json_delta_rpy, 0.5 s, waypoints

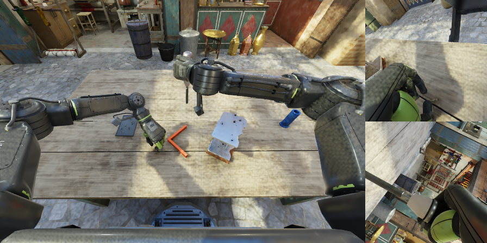R 586 -30 319, 88 -35 -31, 34 94 -9, 0, tips 15 42 122, 21 48 124, 4 46 122, -12 47 122, -27 89 109. L 393 130 44, -14 6 -99, 60 80 -4, 5, tips 18 -33 106, 18 -61 108, 6 -44 74, -10 -40 66, -21 -39 59. Base. Head 0 50. Camera 101 1 580, 64 0 -77, 0 -100 0

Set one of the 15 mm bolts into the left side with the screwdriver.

{"right": {"position": {"x": -0.4, "y": -0.6, "z": 0.8}, "rotation": {"roll": 0.1, "pitch": 0.2, "yaw": 0.0}, "thumb": {"thumb_x": 7.4, "thumb_y": 22.0, "thumb_z": -10.0}, "index": {"index_x": -3.1, "index_y": -24.3, "index_z": -14.4}, "middle": {"middle_x": 0.3, "middle_y": -1.6, "middle_z": -0.9}, "ring": {"ring_x": -0.1, "ring_y": 0.2, "ring_z": 0.1}, "little": {"little_x": 0.2, "little_y": 0.1, "little_z": 0.2}}, "left": {"position": {"x": -5.4, "y": -22.0, "z": -16.8}, "rotation": {"roll": -0.2, "pitch": 1.0, "yaw": -22.0}, "thumb": {"thumb_x": 0.0, "thumb_y": 0.1, "thumb_z": 0.0}, "index": {"index_x": 0.6, "index_y": -0.1, "index_z": -0.1}, "middle": {"middle_x": 0.0, "middle_y": 0.3, "middle_z": 0.6}, "ring": {"ring_x": 0.0, "ring_y": 0.0, "ring_z": 0.1}, "little": {"little_x": 0.4, "little_y": -0.2, "little_z": -0.2}}, "base": {"forward": 0.0, "left": 0.1, "turn_left": 0.0}}
